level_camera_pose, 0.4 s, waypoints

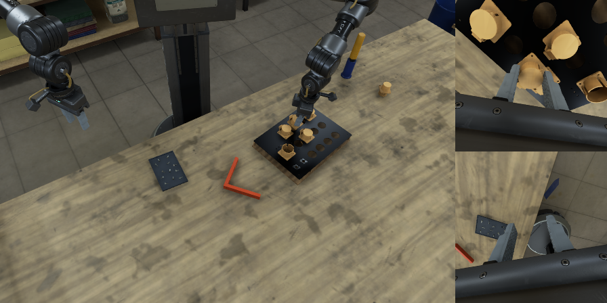R -425 780 686, 0 100 0, -87 0 49, 47. L 291 956 877, -8 99 9, -21 7 -98, 36. Base. Camera 1047, 2 80 60, 100 -3 0
R394695422500600500413500549047 L573739469492599509479507402036 B500500500

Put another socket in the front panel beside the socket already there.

L573739469493599509479507402026
